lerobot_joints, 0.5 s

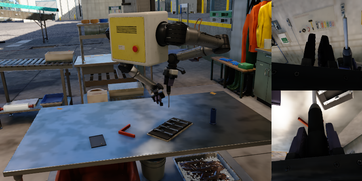R joints 77 15 -112 116 81 -65 116, 293 12 316, -25 7 -97, -25 -97 -1, 34. L joints 38 28 -86 60 131 -87 25, 322 129 155, -74 -63 -23, 51 -75 43, 10. Torso joints 585. Base. Camera -1060 -1007 819, 68 67 -31, 69 -72 -5
{"right_j1.pos": 77.3, "right_j2.pos": 15.2, "right_j3.pos": -112.5, "right_j4.pos": 116.0, "right_j5.pos": 80.7, "right_j6.pos": -65.5, "right_j7.pos": 116.2, "right_grip.pos": 37, "left_j1.pos": 38.2, "left_j2.pos": 28.0, "left_j3.pos": -86.0, "left_j4.pos": 60.1, "left_j5.pos": 130.9, "left_j6.pos": -87.1, "left_j7.pos": 24.7, "left_grip.pos": 10, "t1.pos": 584.5, "forward.pos": 0.0, "left.pos": 0.0, "turn_left.pos": 0.0}

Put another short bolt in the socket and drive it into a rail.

{"right_j1.pos": 75.2, "right_j2.pos": 24.8, "right_j3.pos": -121.4, "right_j4.pos": 117.3, "right_j5.pos": 74.8, "right_j6.pos": -61.5, "right_j7.pos": 99.3, "right_grip.pos": 0, "left_j1.pos": 37.0, "left_j2.pos": 33.0, "left_j3.pos": -85.0, "left_j4.pos": 71.3, "left_j5.pos": 122.2, "left_j6.pos": -78.5, "left_j7.pos": 11.3, "left_grip.pos": 11, "t1.pos": 583.1, "forward.pos": 0.0, "left.pos": 0.0, "turn_left.pos": 0.0}
